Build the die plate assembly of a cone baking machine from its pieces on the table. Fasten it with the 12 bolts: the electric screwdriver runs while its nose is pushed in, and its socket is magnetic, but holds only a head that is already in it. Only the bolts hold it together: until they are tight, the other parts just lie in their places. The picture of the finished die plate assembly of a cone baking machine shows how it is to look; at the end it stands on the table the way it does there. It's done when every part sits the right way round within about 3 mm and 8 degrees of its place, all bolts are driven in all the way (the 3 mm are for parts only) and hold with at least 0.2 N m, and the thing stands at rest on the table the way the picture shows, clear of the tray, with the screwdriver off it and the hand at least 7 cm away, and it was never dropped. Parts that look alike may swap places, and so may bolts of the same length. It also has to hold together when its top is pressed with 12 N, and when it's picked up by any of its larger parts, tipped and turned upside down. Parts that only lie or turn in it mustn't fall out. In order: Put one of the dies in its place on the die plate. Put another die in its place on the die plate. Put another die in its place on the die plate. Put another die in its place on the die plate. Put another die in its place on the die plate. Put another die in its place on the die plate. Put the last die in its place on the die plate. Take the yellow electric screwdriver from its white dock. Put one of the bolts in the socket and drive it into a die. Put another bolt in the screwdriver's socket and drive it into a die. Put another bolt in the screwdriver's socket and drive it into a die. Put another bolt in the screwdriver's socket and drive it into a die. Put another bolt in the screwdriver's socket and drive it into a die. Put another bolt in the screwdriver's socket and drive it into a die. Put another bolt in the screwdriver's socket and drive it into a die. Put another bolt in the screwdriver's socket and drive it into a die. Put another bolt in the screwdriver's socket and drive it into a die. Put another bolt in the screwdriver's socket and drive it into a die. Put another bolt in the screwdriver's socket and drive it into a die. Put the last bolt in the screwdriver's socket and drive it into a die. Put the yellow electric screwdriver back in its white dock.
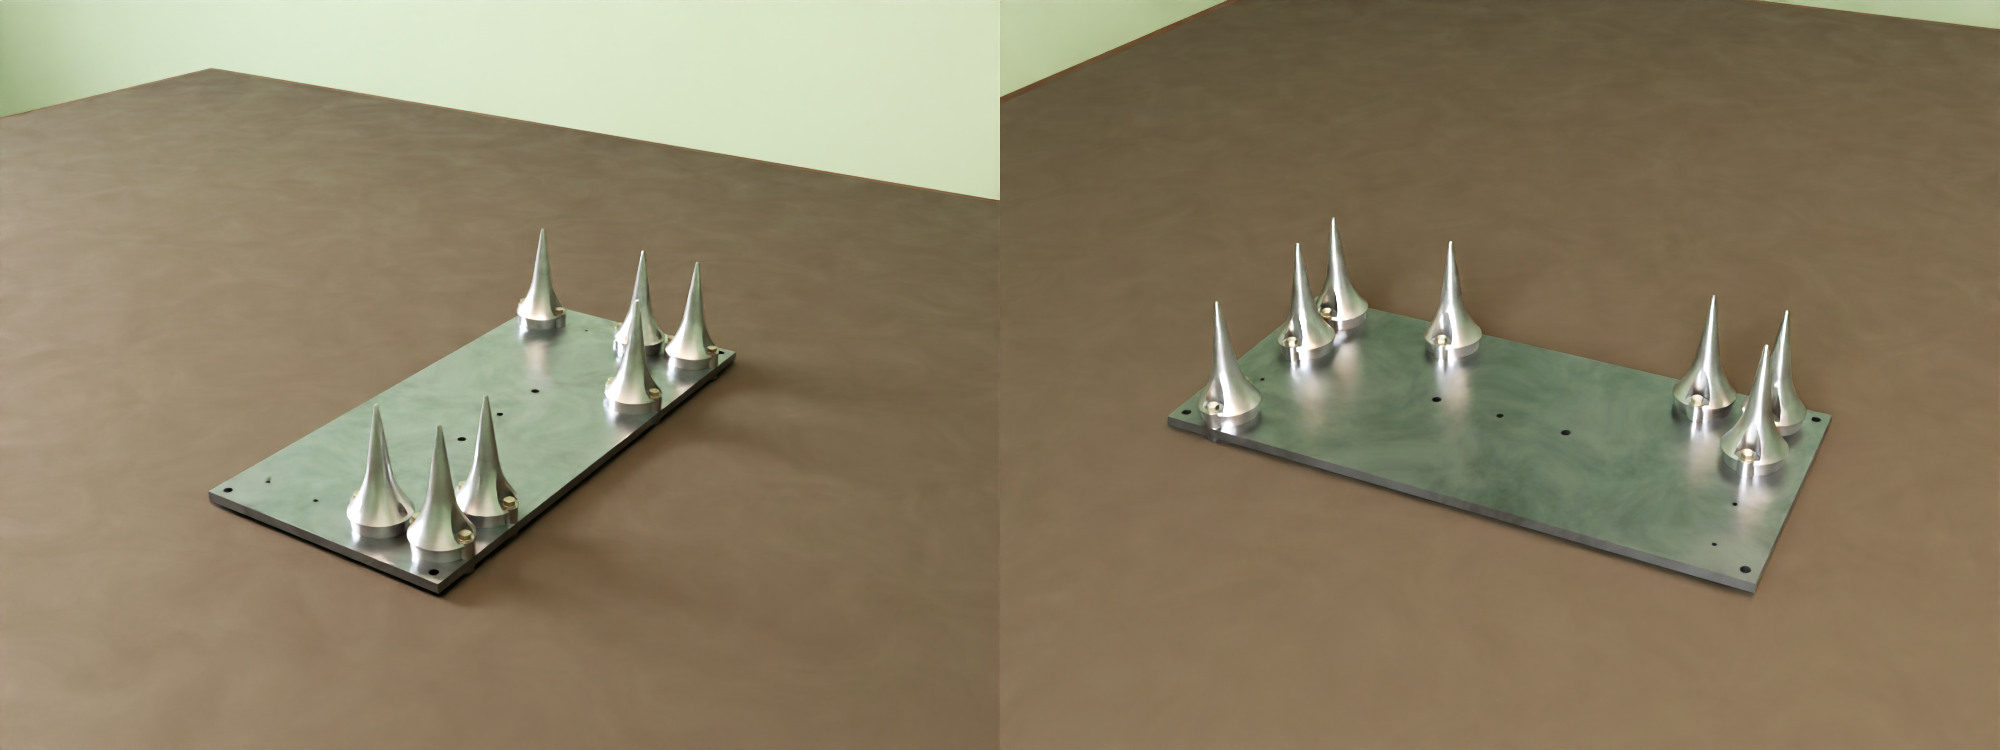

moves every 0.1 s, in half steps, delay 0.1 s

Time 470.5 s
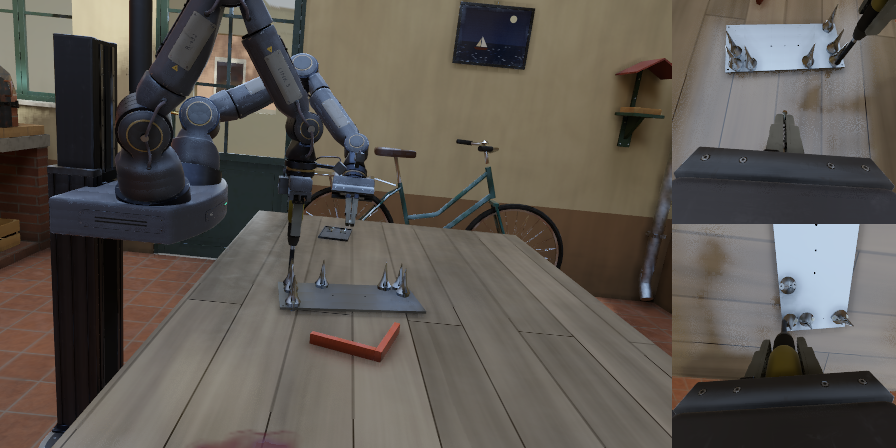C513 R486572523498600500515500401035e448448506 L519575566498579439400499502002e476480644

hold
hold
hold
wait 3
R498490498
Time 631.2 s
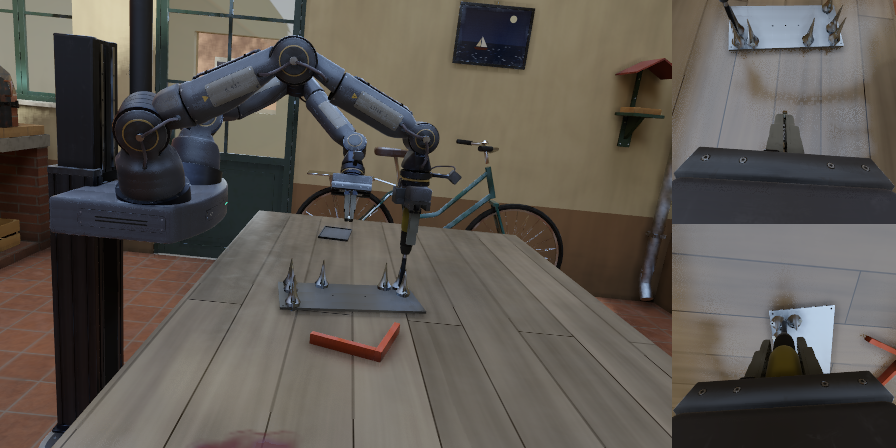C513 R551572525501600501514500401035e479480517 L519576582499579439400500502002e470482658

R494466499500498500500
R496438497
R498410498502500500500e484470501
R492400499510500500500
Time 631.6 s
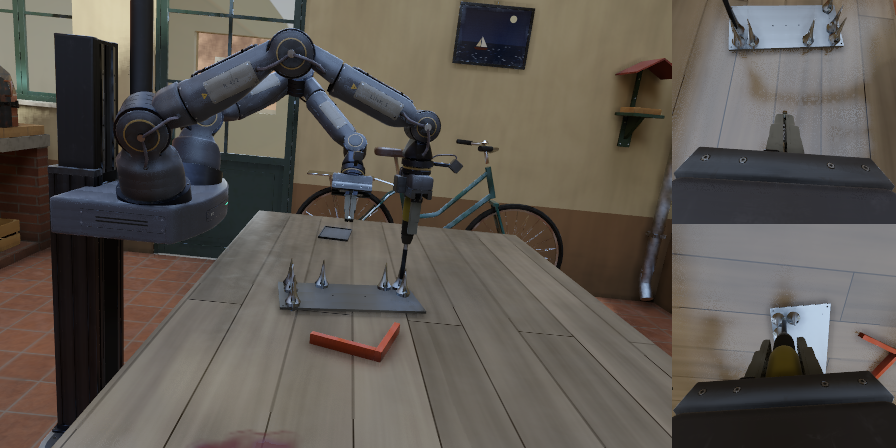C513 R551561525500600501514501401035e476475517 L519576582499579439400500502002e470482658

R484400499520500499500
R468422507529500499500
R453448525535500500500
R443472539540500501500
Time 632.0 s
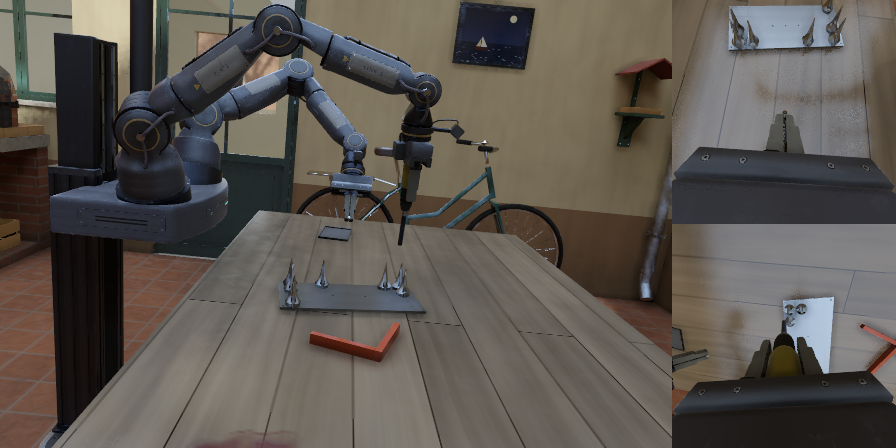C513 R545545527501598520514519403035e469465509 L519576582499579439400500502002e470482658

R440484545543500499500
R440490545543500499500
R438492546545500499500
R438494546542500501500
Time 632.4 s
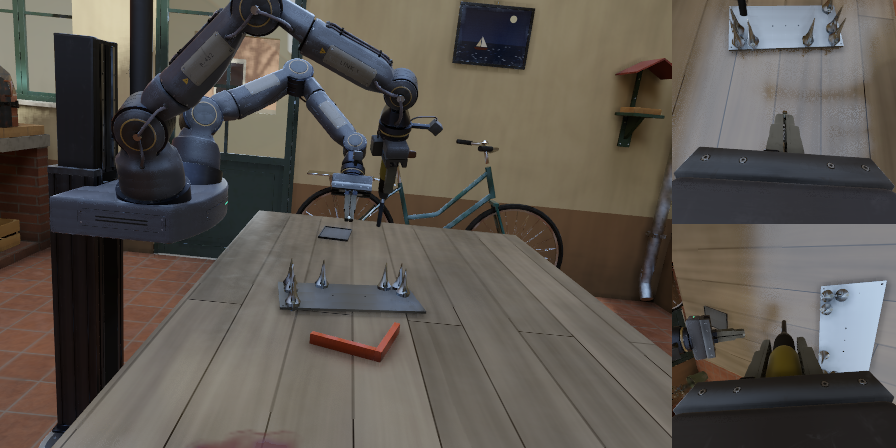C513 R533543536502588548515548413035e461459498 L519576582499579439400500502002e471482658

R437498550538500500500
R440502555533500499500
R446506560526500500500
R463512553516500501500
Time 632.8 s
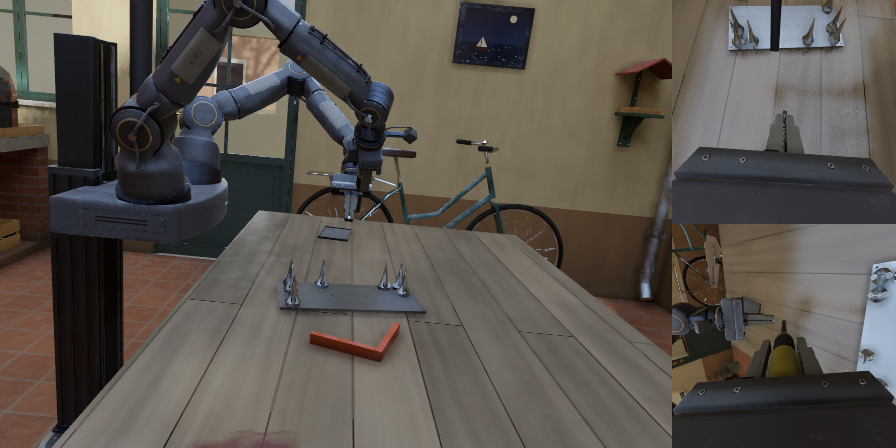C513 R521543548502573568514567427035e456457491 L519576582499579439400500502002e471482658

R481518541
R492516523502500500500
hold
hold
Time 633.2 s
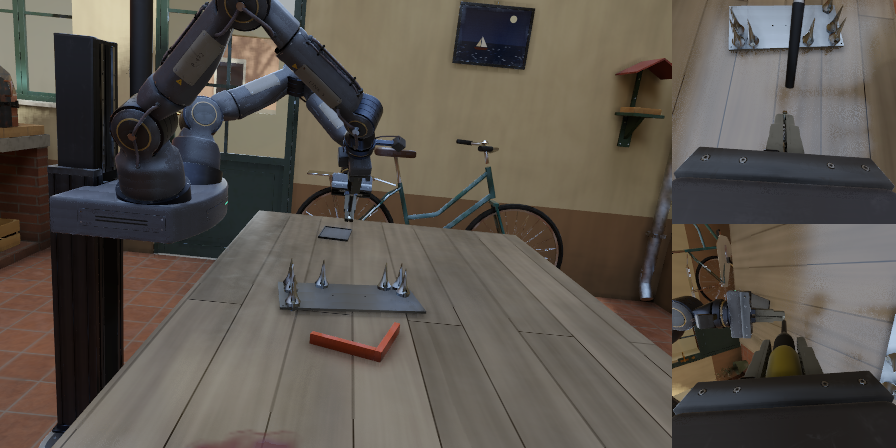C513 R519547554502571570514569429035e457458491 L519576582499579439400500502002e471482658

R498496500
hold
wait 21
R498500502
R500508510
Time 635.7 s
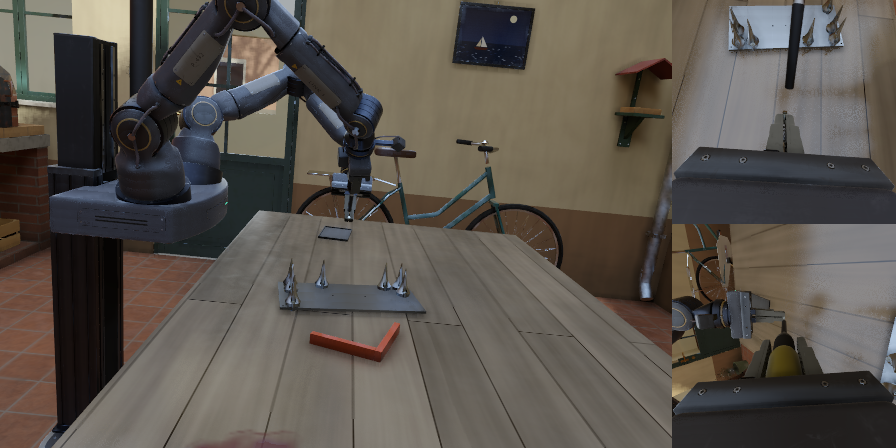C513 R519547554502571570514569429035e458458491 L519576582499579439400500502002e471482658

R501518520
R498518522
R497514518
R496510512
